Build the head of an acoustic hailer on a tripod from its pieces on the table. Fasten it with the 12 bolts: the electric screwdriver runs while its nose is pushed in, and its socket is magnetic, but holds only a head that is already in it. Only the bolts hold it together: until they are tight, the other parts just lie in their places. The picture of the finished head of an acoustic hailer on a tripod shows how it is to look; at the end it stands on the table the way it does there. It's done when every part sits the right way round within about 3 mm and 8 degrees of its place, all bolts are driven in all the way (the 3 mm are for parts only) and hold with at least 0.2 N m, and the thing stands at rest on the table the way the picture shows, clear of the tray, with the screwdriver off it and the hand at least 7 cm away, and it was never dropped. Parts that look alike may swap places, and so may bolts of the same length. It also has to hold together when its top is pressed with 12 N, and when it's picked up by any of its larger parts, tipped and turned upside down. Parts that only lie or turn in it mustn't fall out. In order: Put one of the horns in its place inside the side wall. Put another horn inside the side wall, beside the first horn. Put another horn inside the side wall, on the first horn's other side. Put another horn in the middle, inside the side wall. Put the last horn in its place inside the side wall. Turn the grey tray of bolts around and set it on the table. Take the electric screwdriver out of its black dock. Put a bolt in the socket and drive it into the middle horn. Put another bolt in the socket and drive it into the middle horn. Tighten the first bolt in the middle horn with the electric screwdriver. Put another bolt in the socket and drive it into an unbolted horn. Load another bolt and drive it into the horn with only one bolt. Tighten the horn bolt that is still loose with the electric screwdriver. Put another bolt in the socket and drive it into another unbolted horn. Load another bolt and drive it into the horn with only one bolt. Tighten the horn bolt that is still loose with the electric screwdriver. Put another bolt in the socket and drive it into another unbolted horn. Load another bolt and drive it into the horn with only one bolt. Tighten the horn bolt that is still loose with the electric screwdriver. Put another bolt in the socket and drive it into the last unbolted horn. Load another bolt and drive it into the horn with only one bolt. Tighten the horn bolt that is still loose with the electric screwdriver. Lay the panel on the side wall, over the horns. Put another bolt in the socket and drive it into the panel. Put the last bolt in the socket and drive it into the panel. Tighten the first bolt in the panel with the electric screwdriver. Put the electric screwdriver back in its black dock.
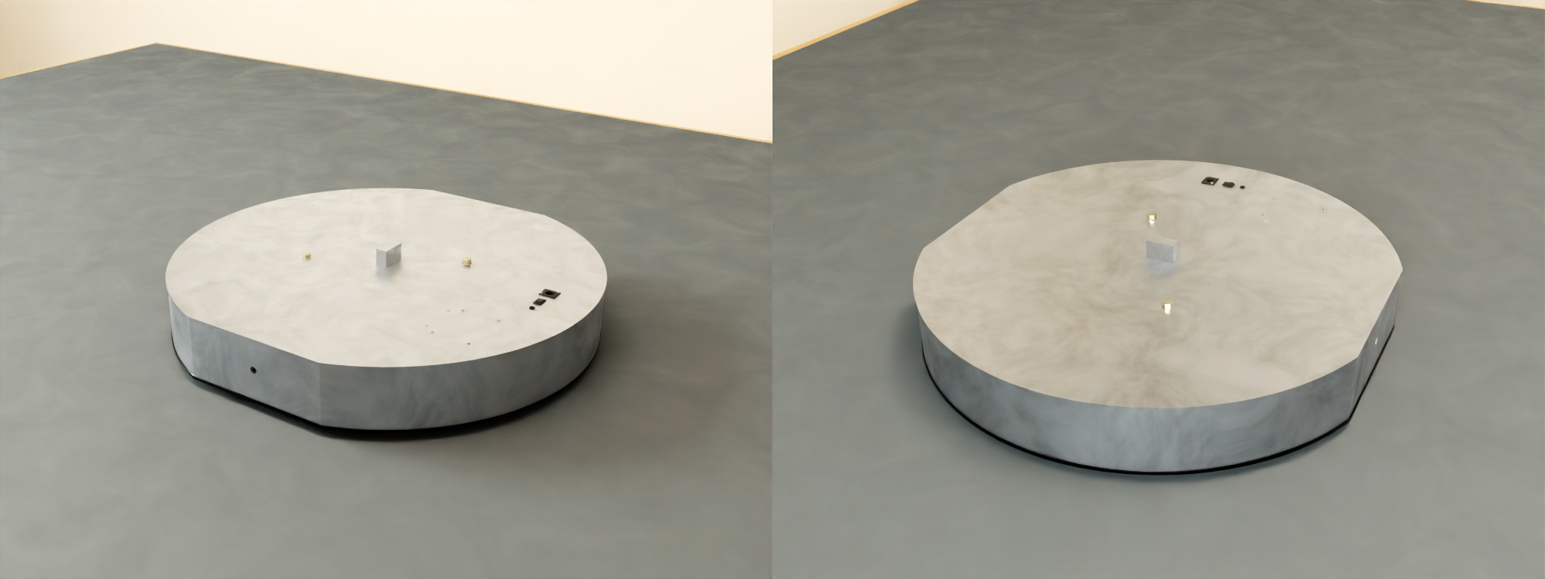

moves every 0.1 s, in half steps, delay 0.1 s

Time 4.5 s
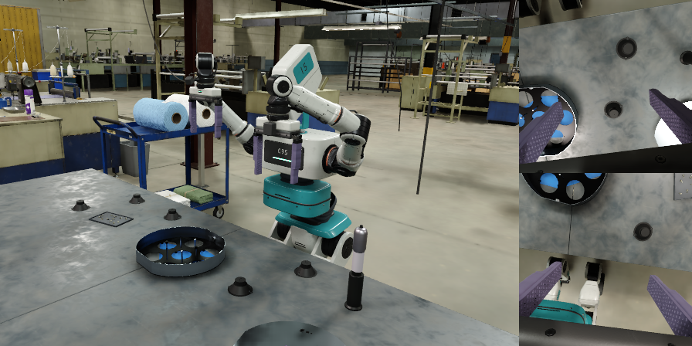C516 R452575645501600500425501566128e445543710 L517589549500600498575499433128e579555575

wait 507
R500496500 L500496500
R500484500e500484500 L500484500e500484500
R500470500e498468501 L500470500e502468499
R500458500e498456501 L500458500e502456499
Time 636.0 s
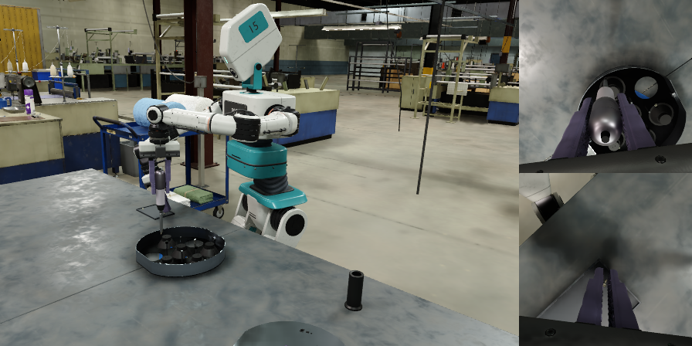C516 R410660660534594497492500400008e398591737 L421617593499600499595501532036e493555571

R500502500 L501504502
R501504502 L501514502
R503508501 L501522502
R502512499 L501522502
R502512499 L500516500
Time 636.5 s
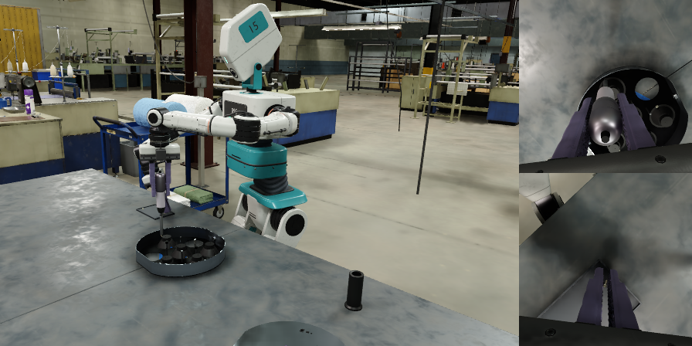C516 R410662660534594497492500400008e398591737 L421621593499600499595501532036e493557571

R503510501 L499510498
L502506499
L502504499
hold
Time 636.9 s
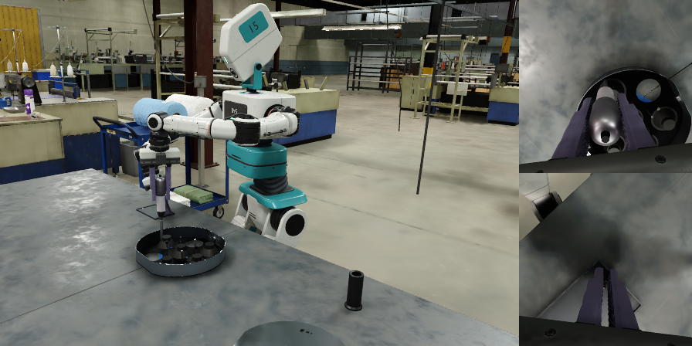C516 R410663660534594497492500400008e398592737 L421623593499600499595501532036e493558571

L500500500
L498500501
hold
hold
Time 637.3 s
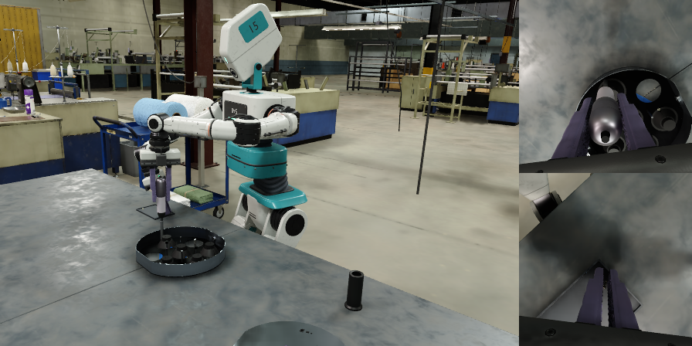C516 R410663660534594497492500400008e398592737 L421624593499600499595501532036e493558571

hold
hold
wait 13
L500500500
L500502500
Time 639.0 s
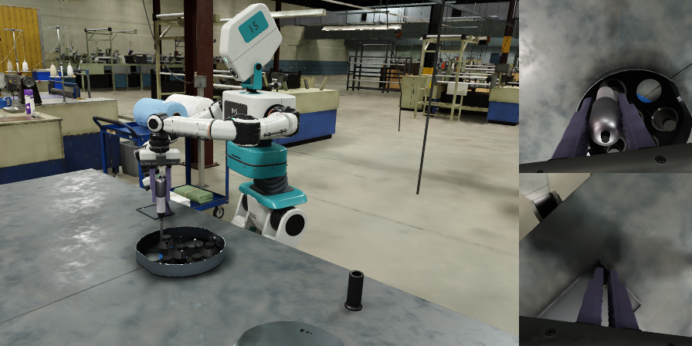C516 R410663660534594497492500400008e398592737 L421624593499600499595501532036e493558571

L500502500
L500502500
hold
hold
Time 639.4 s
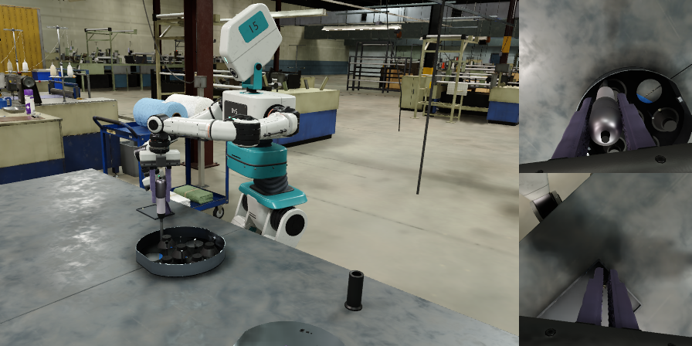C516 R410663660534594497492500400008e398592737 L421625593499600499595501532036e493559571

hold
hold
hold
hold
hold
hold
L500500500
hold
L500502500
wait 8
L501502502
L503502505
L504502507
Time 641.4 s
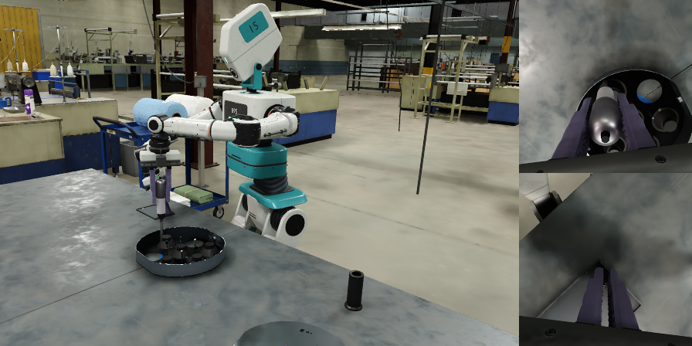C516 R410663660534594497492500400008e398592737 L421625593499600499595501532036e493559571

L504500507
L502502503
L499500498
L498500497
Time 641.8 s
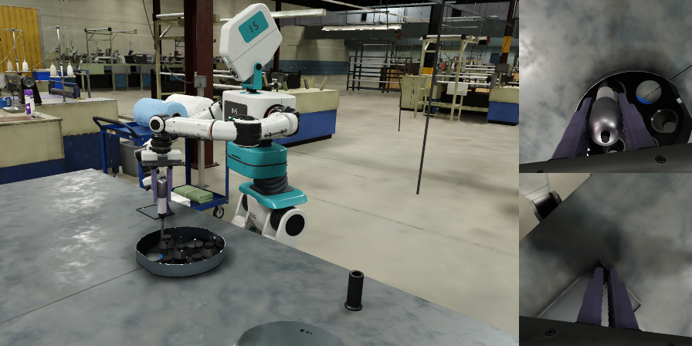C516 R410663660534594497492500400008e398592737 L421625594498600498595502532036e494559571

hold
hold
hold
hold
hold
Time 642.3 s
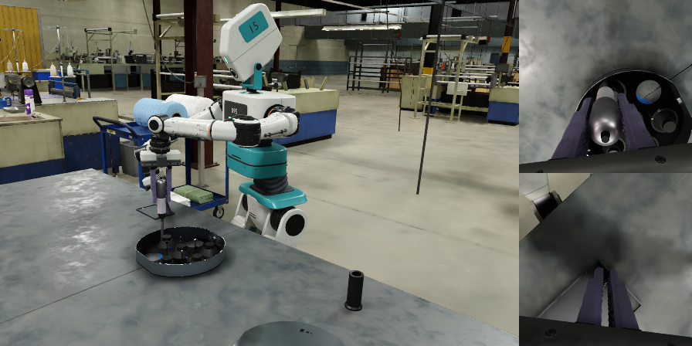C516 R410663660534594497492500400008e398592737 L421625593499600499595501532036e493559571

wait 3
L502500496
L503500493
L503500493
L501502497
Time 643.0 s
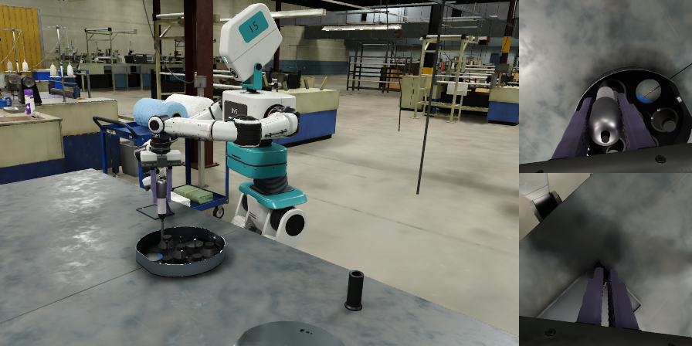C516 R410663660534594497492500400008e398592737 L422625592499600499595501532036e494559570

L498502504
L497502507
hold
hold
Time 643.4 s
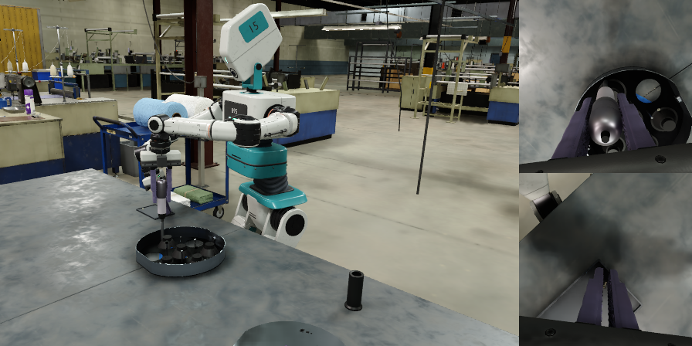C516 R410663660534594497492500400008e398592737 L421625593500600498595501533036e493559571

hold
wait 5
L497502502
L494502506
L492502507
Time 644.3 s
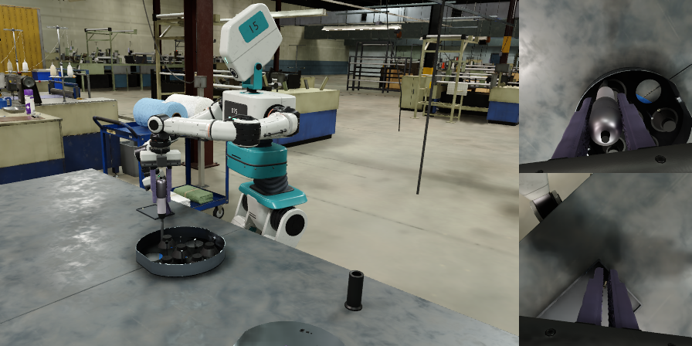C516 R410663660534594497492500400008e398592737 L421625593500600499595501532036e493559571

L495502503
L500502500
L504502495
hold
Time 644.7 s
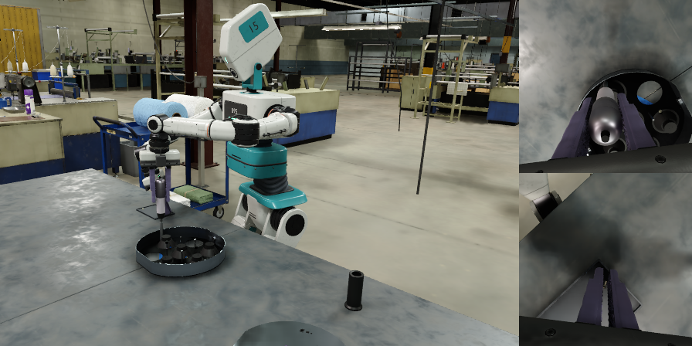C516 R410663660534594497492500400008e398592737 L421625594499600499595501532036e493559571

L502502496
hold
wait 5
L503502498
L504502495
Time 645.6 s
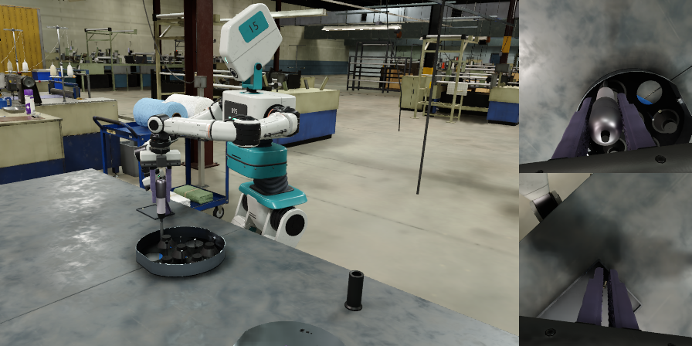C516 R410663660534594497492500400008e398592737 L421625593499600499595501532036e494559571

L506502494
L507500496
L505500497
L500500500
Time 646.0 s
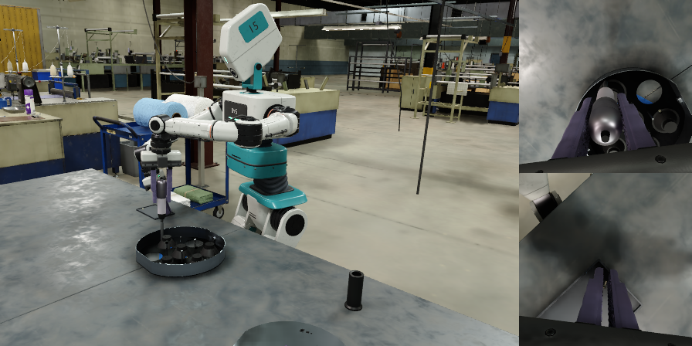C516 R410663660534594497492500400008e398592737 L422625593498600500595502532036e495559570

L498500501
L498500501
hold
hold
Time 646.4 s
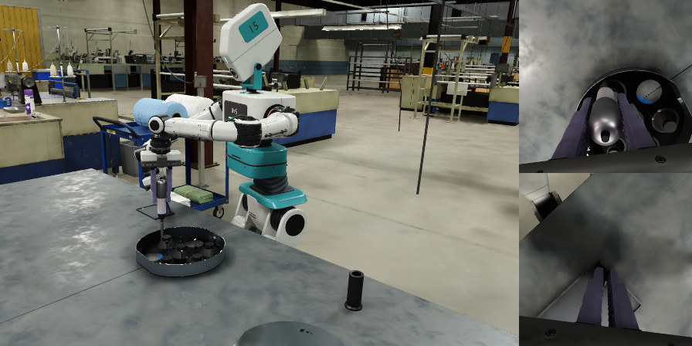C516 R410663660534594497492500400008e398592737 L421625593499600499595502532036e494559570

hold
hold
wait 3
L499500503
L496500505
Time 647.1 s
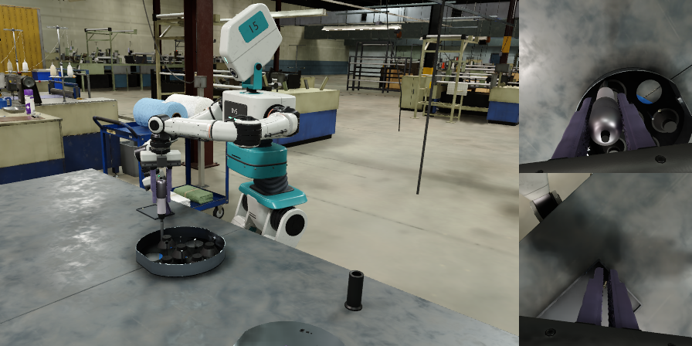C516 R410663660534594497492500400008e398592737 L421625593499600499595502532036e494559570

L494498506
L497500507
L499500503
L501500497
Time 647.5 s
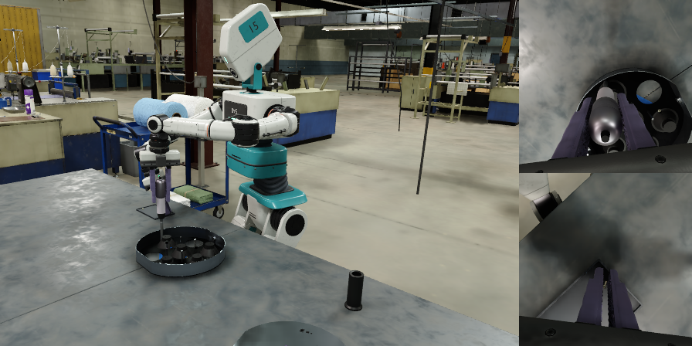C516 R410663660534594497492500400008e398592737 L421625594500600498595501532036e492559571

L502500496
hold
L500500500
hold
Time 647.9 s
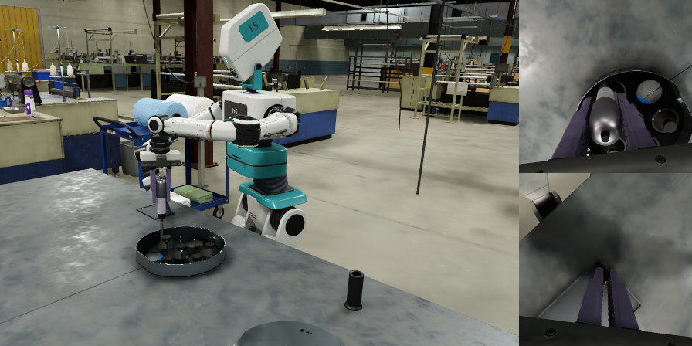C516 R410663660534594497492500400008e398592737 L421625593499600499595501532036e493559571

hold
hold
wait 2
L500502500
L502504499
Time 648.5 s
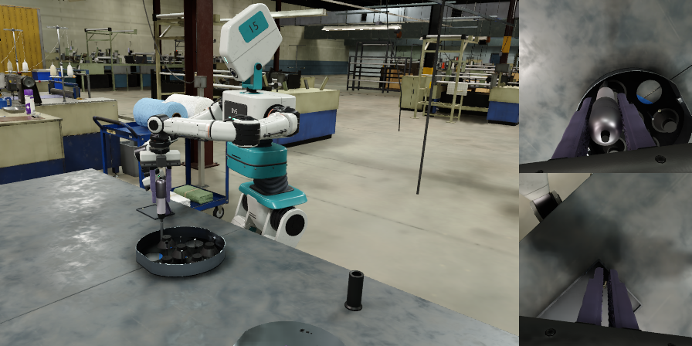C516 R410663660534594497492500400008e398592737 L421625593499600499595501532036e493559571

L502506499
L502510499
hold
hold
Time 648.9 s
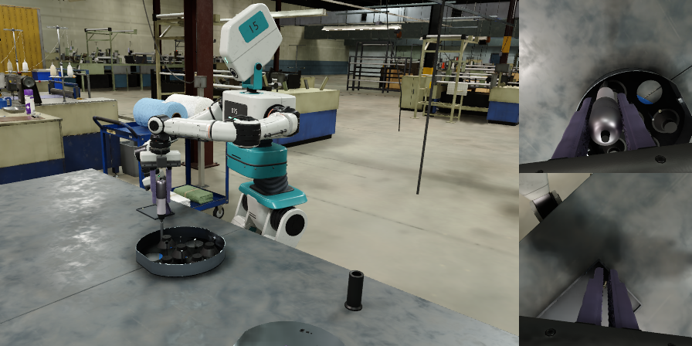C516 R410663660534594497492500400008e398592737 L421626593499600499595501532036e493559571

hold
hold
hold
hold
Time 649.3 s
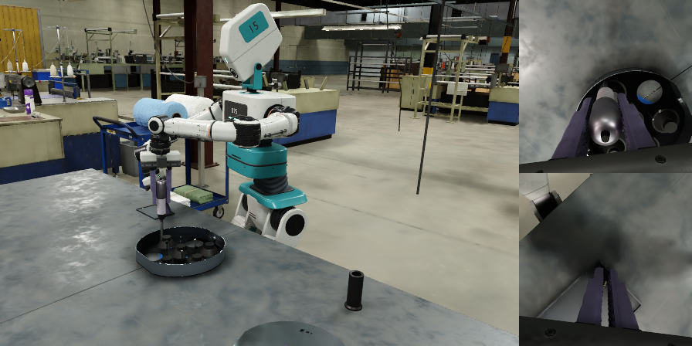C516 R410663660534594497492500400008e398592737 L421626593499600499595501532036e493559571

hold
hold
hold
hold
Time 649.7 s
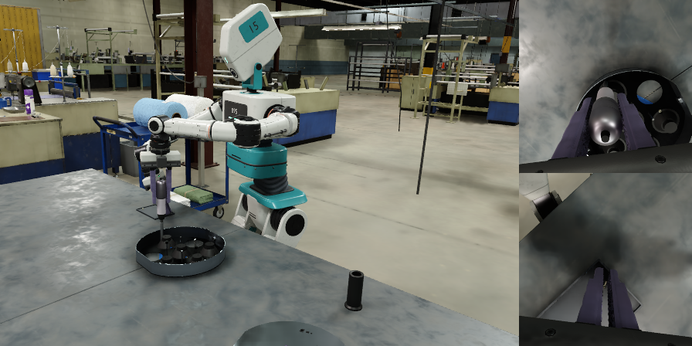C516 R410663660534594497492500400008e398592737 L421626593499600499595501532036e493559571

hold
L500502500
L500500500
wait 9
L502504499
L502508499
L500510500
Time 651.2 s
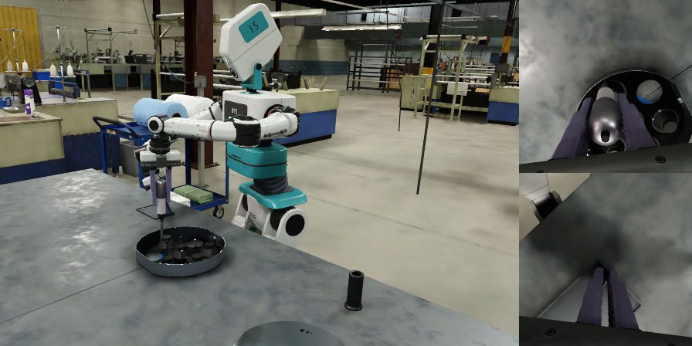C516 R410663660534594497492500400008e398592737 L421625593499600499595501532036e494559571

hold
L500508500
hold
hold
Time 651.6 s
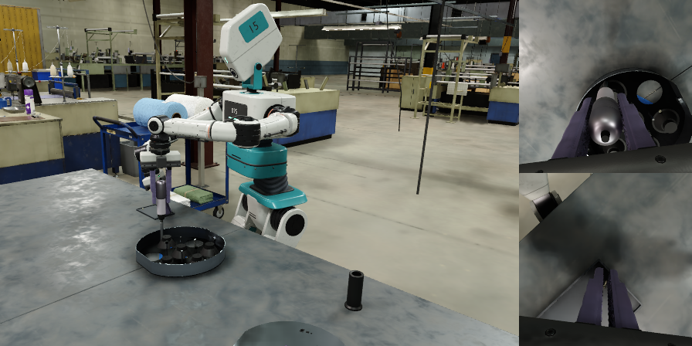C516 R410663660534594497492500400008e398592737 L421626593499600499595501532036e493559571

hold
hold
hold
hold
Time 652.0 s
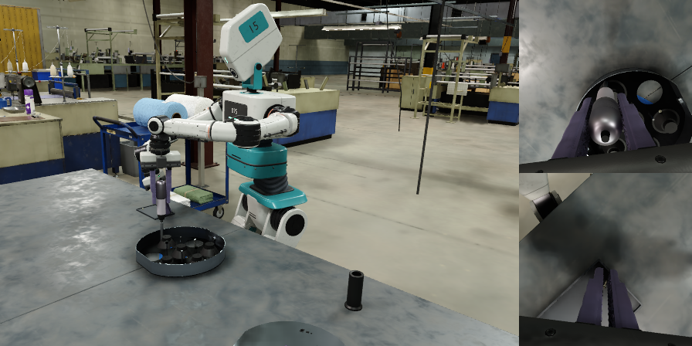C516 R410663660534594497492500400008e398592737 L421626593499600499595501532036e493559571

hold
hold
L502500499
L501496497
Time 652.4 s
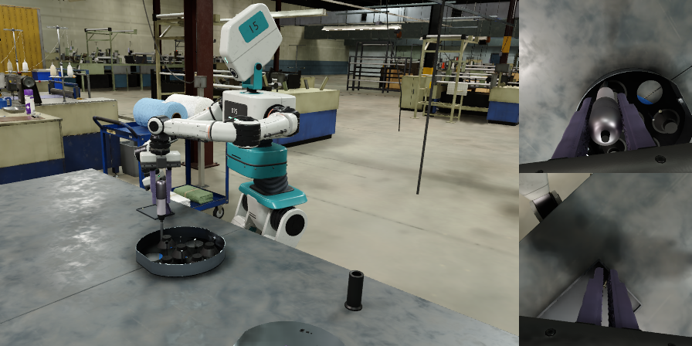C516 R410663660534594497492500400008e398592737 L421626593499600499595501532036e493559571

L499496498
hold
hold
hold
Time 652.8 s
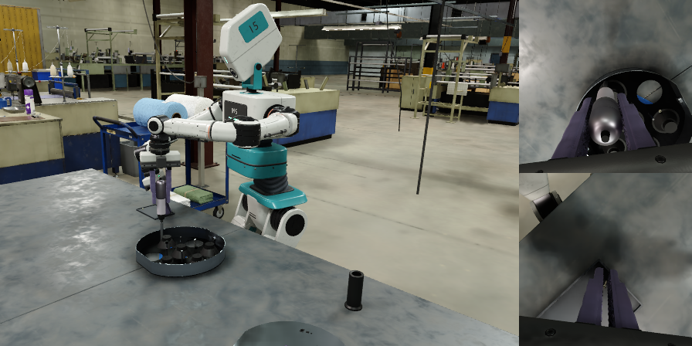C516 R410663660534594497492500400008e398592737 L421626593499600499595501532036e493559571

hold
hold
hold
hold
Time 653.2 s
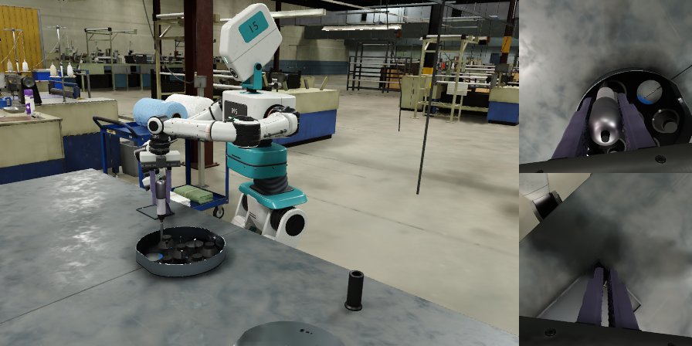C516 R410663660534594497492500400008e398592737 L421626593499600499595501532036e493559571

R501504502500500500497
hold
hold
hold
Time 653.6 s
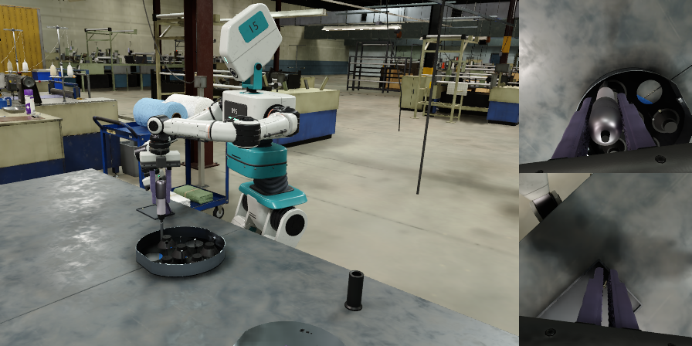C516 R410663660534594497492500400008e398592737 L421626593499600499595501532036e493559571

hold
hold
hold
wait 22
R500500500 L500494500
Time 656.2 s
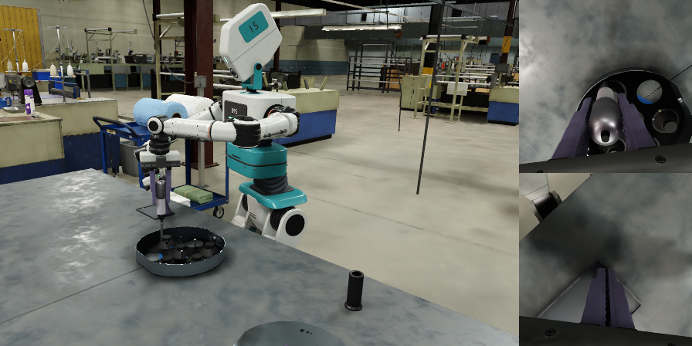C516 R410663660534594497492500400002e398592737 L421626593499600499595501532036e493559571

R500496500 L500488500
R500486500501496502500 L503474501e500482500
R502476499500488504500 L503458501
R502472496499472510500 L503448505
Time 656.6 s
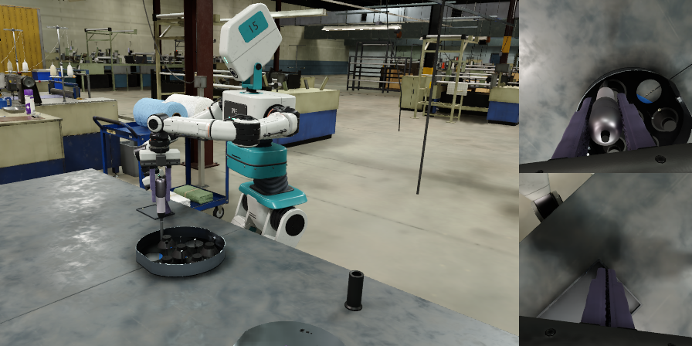C516 R410661660533594498494500400002e398590736 L421622593499600499595501532036e494556571

R503474493499456514500 L503444510
R505478488497440518500 L507448516
R505486485494428522500 L512458523
R505490481490420522500 L513470530
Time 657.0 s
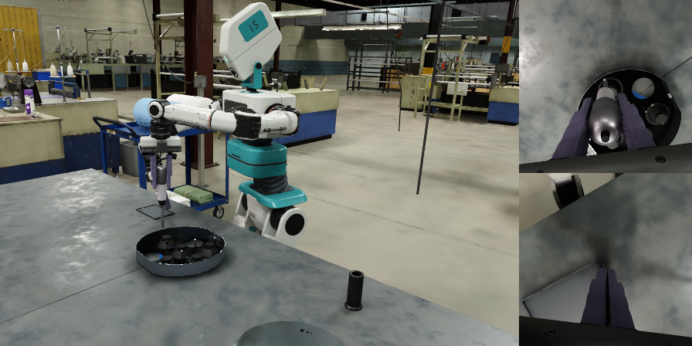C516 R411656657521598507531500405002e397585729 L422611595499600499595501533036e494552571

R506490478485416523500 L513480534
R506488475482416520500 L513484537
R510488473480416517500 L512484539
R510488473478416513500 L514482538
